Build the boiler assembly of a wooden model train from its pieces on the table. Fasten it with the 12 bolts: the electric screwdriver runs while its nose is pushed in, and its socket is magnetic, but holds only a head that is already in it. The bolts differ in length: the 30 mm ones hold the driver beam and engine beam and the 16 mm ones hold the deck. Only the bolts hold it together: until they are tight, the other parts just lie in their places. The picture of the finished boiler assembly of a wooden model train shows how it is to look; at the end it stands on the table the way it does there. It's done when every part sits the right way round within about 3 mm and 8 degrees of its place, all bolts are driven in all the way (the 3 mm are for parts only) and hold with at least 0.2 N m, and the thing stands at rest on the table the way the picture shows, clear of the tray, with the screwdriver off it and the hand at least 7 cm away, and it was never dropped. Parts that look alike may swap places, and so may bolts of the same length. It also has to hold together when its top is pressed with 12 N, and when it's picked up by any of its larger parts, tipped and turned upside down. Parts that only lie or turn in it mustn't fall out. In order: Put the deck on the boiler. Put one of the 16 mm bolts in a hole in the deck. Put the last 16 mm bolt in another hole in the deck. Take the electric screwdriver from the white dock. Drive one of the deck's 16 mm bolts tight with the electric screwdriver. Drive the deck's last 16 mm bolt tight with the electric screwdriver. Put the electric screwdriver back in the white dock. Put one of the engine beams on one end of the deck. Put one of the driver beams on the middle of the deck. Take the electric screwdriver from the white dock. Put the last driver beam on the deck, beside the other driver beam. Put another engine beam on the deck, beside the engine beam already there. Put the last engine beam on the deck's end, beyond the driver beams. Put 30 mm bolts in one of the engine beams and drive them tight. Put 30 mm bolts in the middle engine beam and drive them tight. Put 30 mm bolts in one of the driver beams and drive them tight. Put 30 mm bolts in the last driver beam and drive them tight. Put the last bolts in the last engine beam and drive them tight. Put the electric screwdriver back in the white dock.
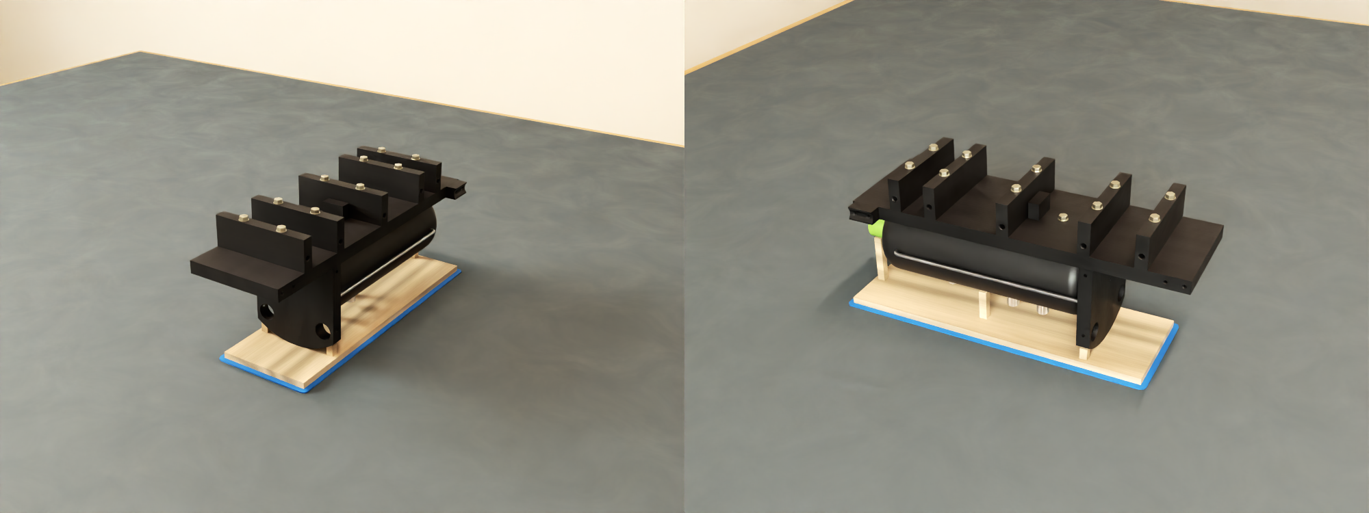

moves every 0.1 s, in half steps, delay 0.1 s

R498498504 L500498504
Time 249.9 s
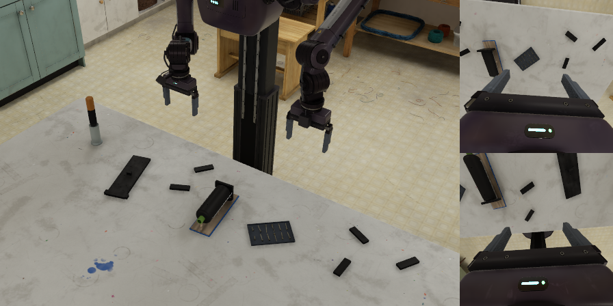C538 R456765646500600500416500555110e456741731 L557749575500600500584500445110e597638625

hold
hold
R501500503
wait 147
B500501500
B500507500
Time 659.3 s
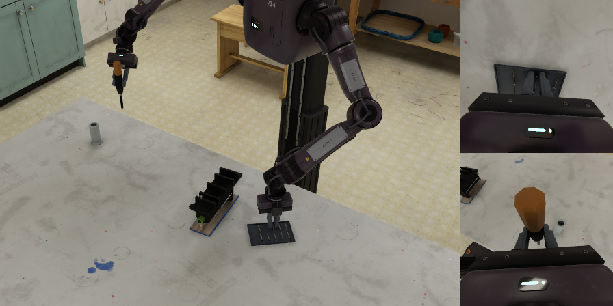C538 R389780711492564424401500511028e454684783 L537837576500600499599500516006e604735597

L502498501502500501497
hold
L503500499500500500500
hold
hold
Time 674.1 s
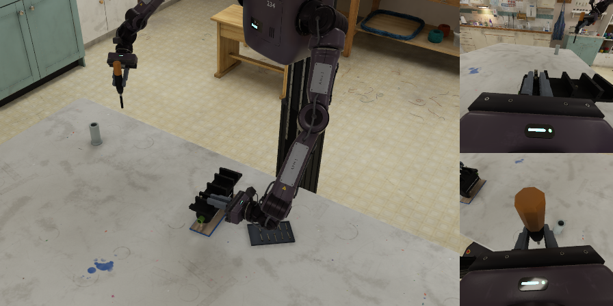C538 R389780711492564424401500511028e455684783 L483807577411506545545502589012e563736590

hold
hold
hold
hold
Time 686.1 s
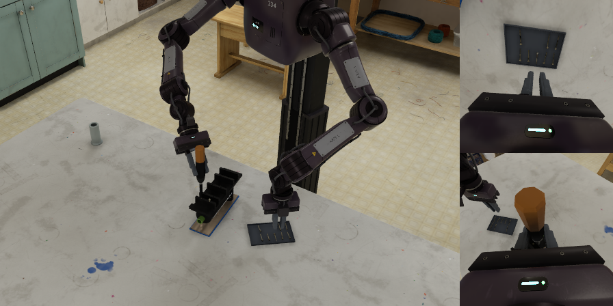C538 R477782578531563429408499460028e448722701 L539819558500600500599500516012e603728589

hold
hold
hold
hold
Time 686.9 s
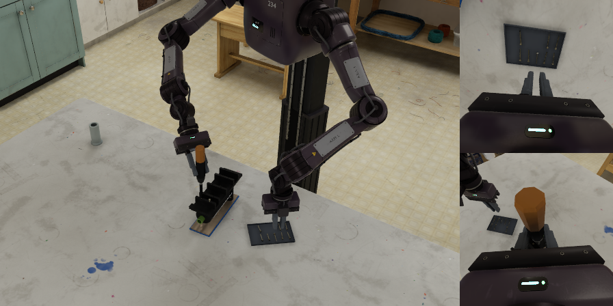C538 R477782578531563429408499460028e448722701 L539819558500600500599500516012e603728589

hold
hold
hold
hold
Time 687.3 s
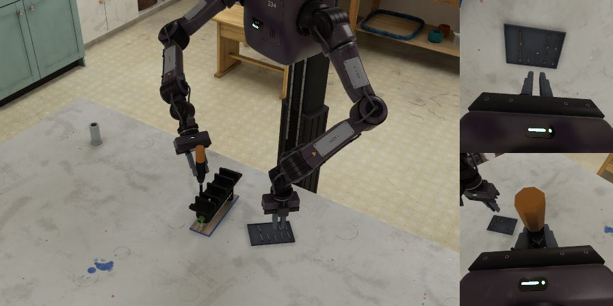C538 R477782578531563429408499460028e448722701 L539819558500600500599500516012e603728589

hold
hold
hold
hold
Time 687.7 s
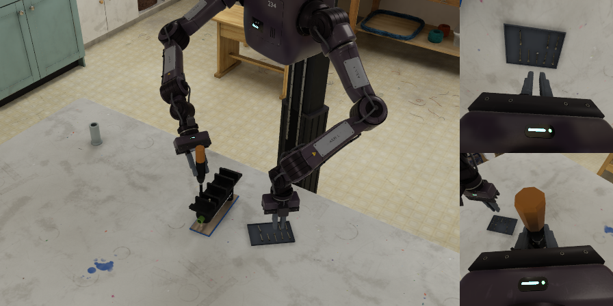C538 R477782578531563429408499460028e448722701 L539819558500600500599500516012e603728589

hold
R500508504
R500510504
R500512504
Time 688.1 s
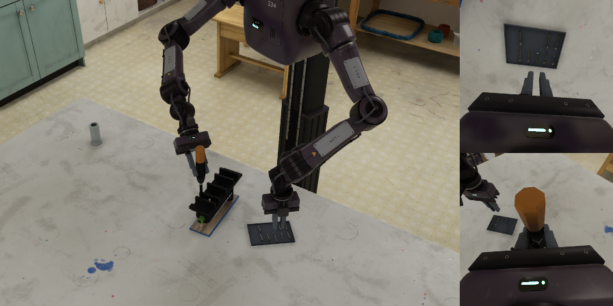C538 R477782578531563429408499460028e448722701 L539819558500600500599500516012e603728589

hold
hold
hold
hold
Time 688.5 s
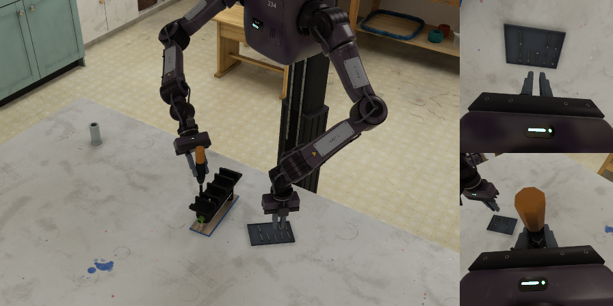C538 R477783578531563429408499460028e448722701 L539819558500600500599500516012e603728589

R499510506
hold
hold
hold
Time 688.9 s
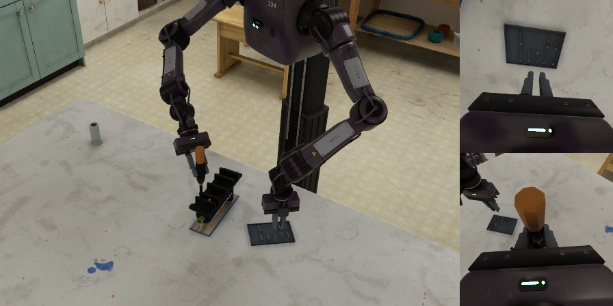C538 R477783578531563429409499460028e448722701 L539819558500600500599500516012e603728589

hold
hold
R502510505
hold
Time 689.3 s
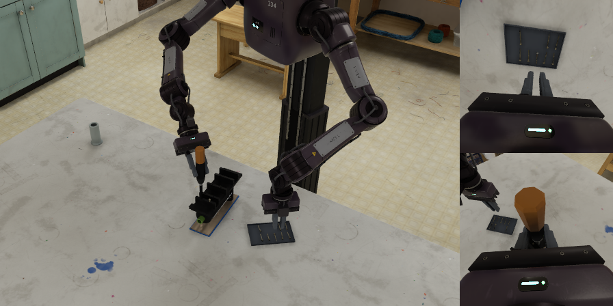C538 R477783578531563429408499460028e448722701 L539819558500600500599500516012e603728589

R499510506
R499510506
hold
hold
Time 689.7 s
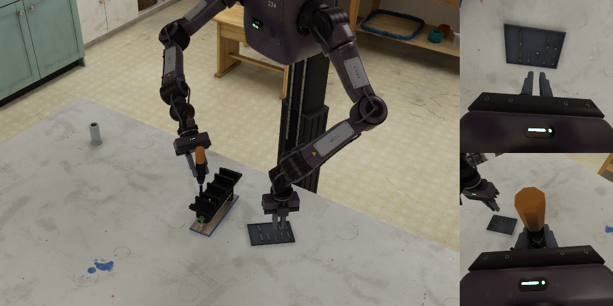C538 R477783578531563429409499459028e448722701 L539819558500600500599500516012e603728589

hold
hold
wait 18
R502508505
R500500504
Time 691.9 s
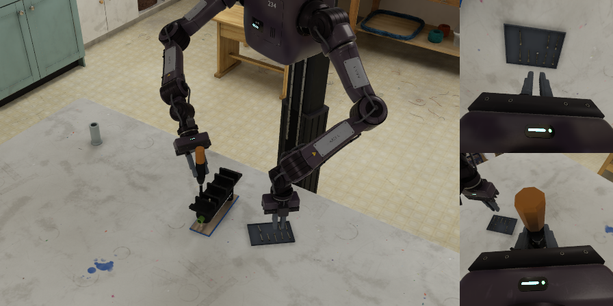C538 R477783578531563429409499460028e448722701 L539819558500600500599500516012e603728589

R501490503e496488489
R501482503
R507474499
R524468491
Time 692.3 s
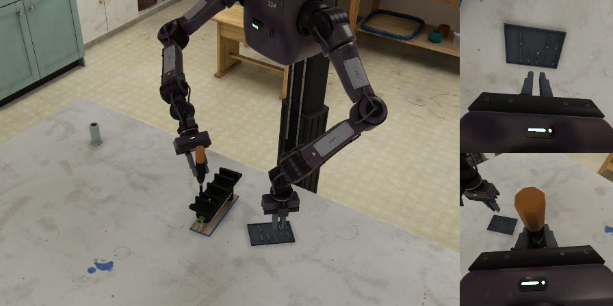C538 R477781577531564430408500460028e447720700 L539820557500600500599500516012e604728589

R536478488
R534490487500500500500
R524498491
R510500498
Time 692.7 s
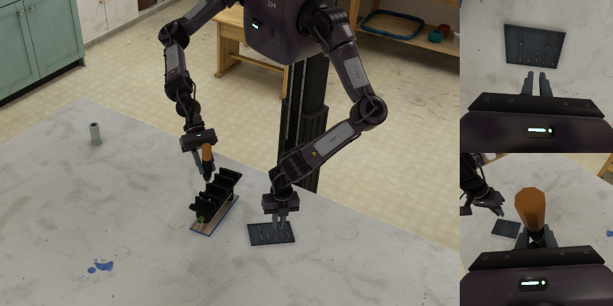C538 R484778574531565430408500460028e449720697 L540819558500600500599500516012e604728589

hold
hold
hold
hold
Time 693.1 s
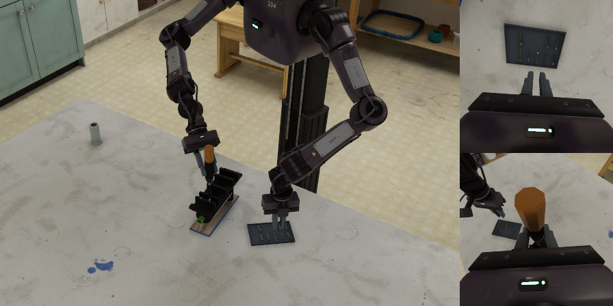C538 R484778574531565430408500460028e449721697 L539819558500600500599500516012e604728589

hold
hold
hold
hold
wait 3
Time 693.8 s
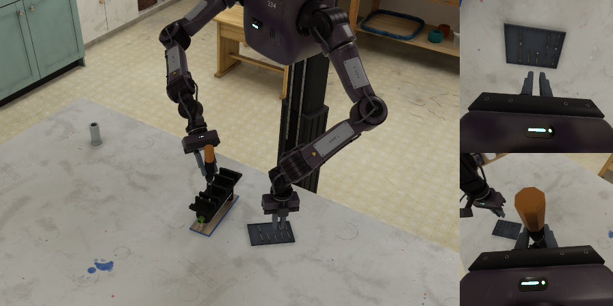C538 R484778574531565430408500460028e449721696 L539819558500600500599500516012e604728589

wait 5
R500502504
R500508504
hold
hold
hold
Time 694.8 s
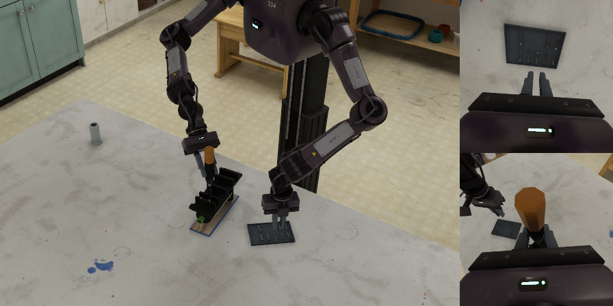C538 R484780574531565430408500460028e450721696 L539819558500600500599500516012e604728589

hold
hold
R501498503
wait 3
R500498504
R500500504
R500502504
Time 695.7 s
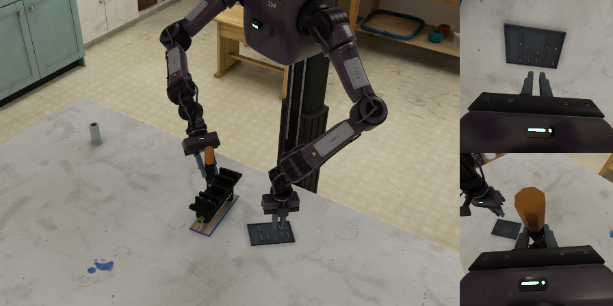C538 R484780574531565430408500460028e450721696 L539819558500600500599500516012e604728589

R500500504500498500500
R500502504
hold
R500504504
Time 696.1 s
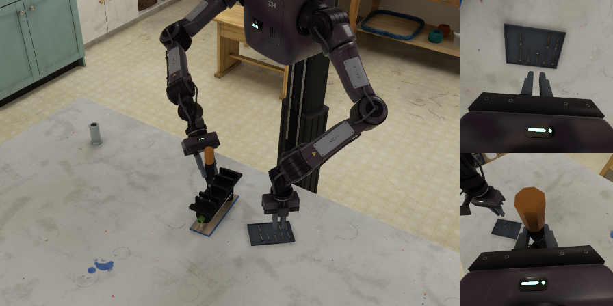C538 R484780574531565430409500459028e450721696 L539819558500600500599500516012e604728589

hold
R500504504
R500506504
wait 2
R500506504
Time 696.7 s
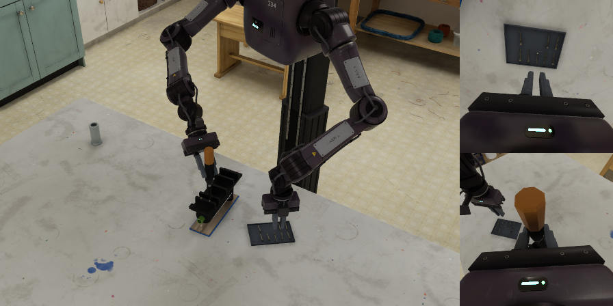C538 R484780574531564430409500459028e450721696 L539819558500600500599500516012e603728589

hold
hold
R501508507
hold
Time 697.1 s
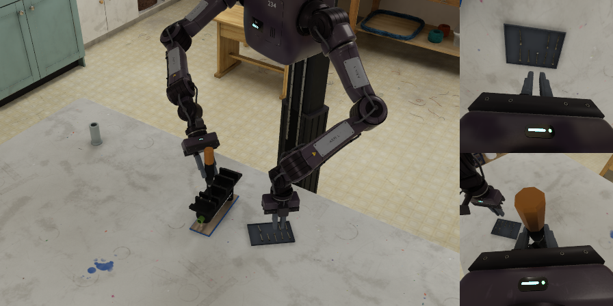C538 R484781574531564430409500459028e450721696 L539819558500600500599500516012e603728589

hold
R499506506
R499508506
hold
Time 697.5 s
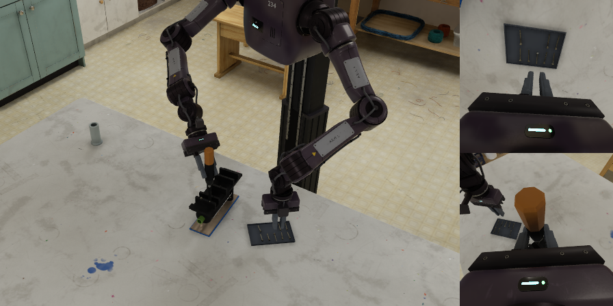C538 R484781574531564430409500459028e450722697 L539819558500600500599500516012e603728589

R501510507
hold
R501512507
hold
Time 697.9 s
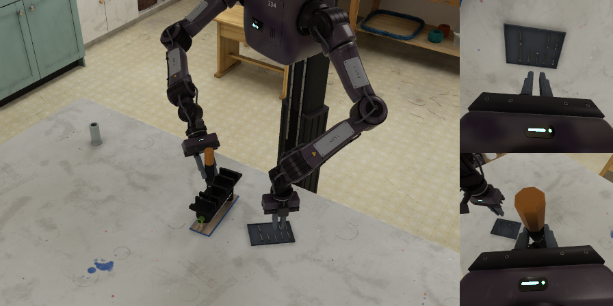C538 R484782574531564430409499459028e450722697 L539819558500600500599500516012e603728589

hold
R499510506
hold
hold
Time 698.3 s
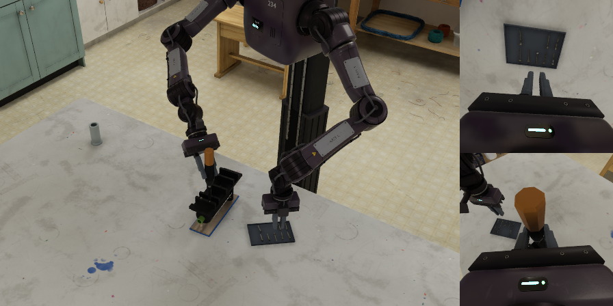C538 R484782574531564430409499459028e450722697 L539819558500600500599500516012e603728589

hold
R499510506
hold
hold
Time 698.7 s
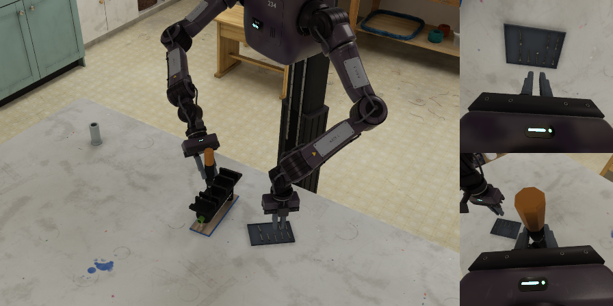C538 R484782574531564430409500459028e450722697 L539819558500600500599500516012e603728589

R499510506
hold
R501512507
hold
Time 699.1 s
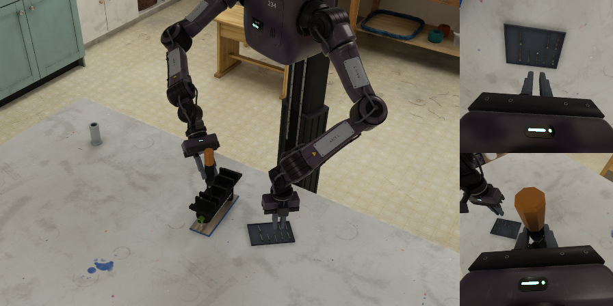C538 R484782574531564430409499459028e451722697 L539819558500600500599500516012e603728589

hold
hold
R499510506
hold
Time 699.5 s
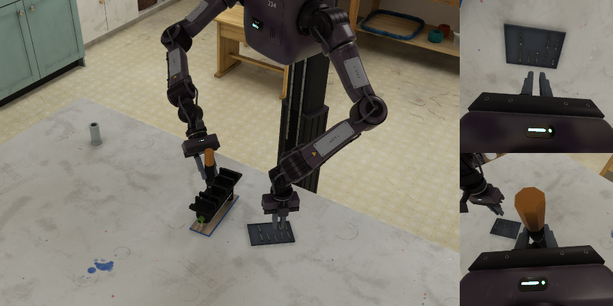C538 R484782574531564429409499459028e451722697 L539819558500600500599500516012e603728589

R499510506
hold
hold
R499510506
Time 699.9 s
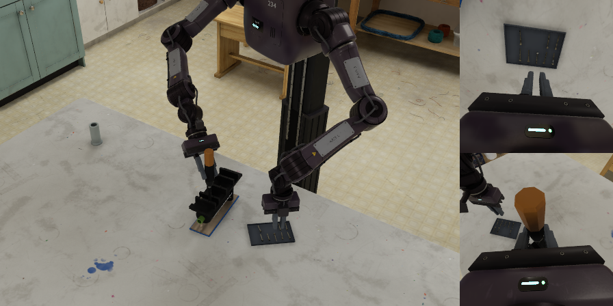C538 R484782574531564430409500459028e451722697 L539819558500600500599500516012e603728589

hold
hold
R499510506
hold
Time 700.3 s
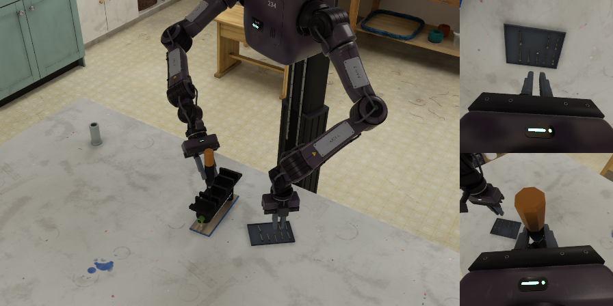C538 R484782574532564430409500459028e451722697 L539819558500600500599500516012e603728589

hold
R499510506
hold
R501512507
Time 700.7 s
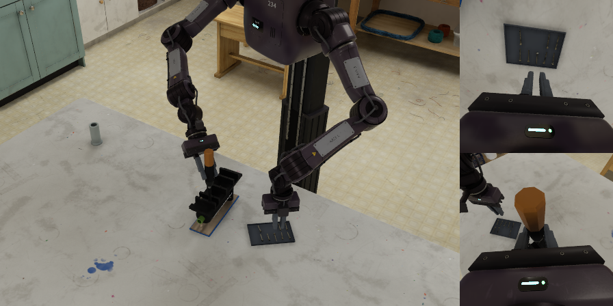C538 R484783574532564430409500459028e451722697 L539819558500600500599500516012e603728589

hold
hold
hold
hold
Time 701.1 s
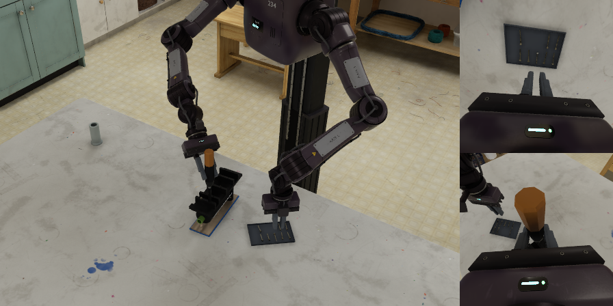C538 R484783574531564429409499459028e451723697 L539819558500600500599500516012e603728589

hold
hold
R499510506
hold
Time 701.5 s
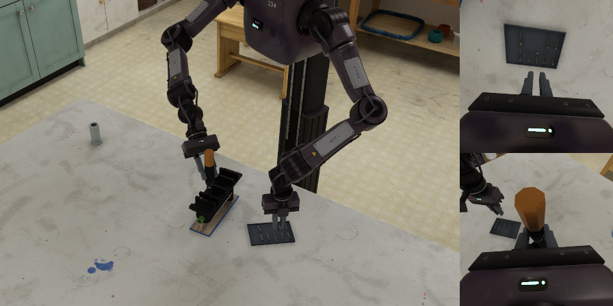C538 R484783574531564430409499459028e451723697 L539819558500600500599500516012e603728589

hold
hold
R499512506
hold
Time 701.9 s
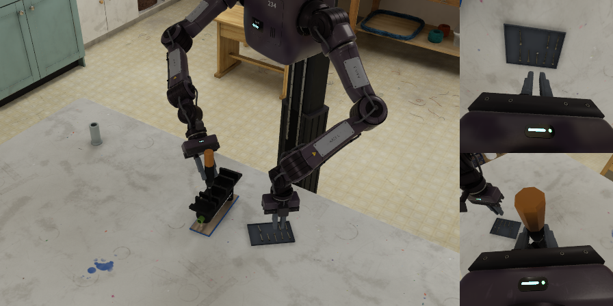C538 R484783574532564430409500459028e451723697 L539819558500600500599500516012e603728589

hold
hold
hold
hold
